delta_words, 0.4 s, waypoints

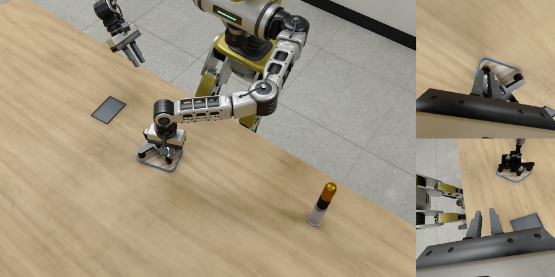R -221 1053 1119, 49 78 -38, -61 -1 -79, 18. L -101 1147 785, 1 100 -1, -97 2 25, 11. Base. Camera 1228, 2 80 60, 100 -2 0

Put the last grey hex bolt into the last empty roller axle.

R right 0 tipaway 0 L down 2 near 1 cw 49 close 11 B500500500
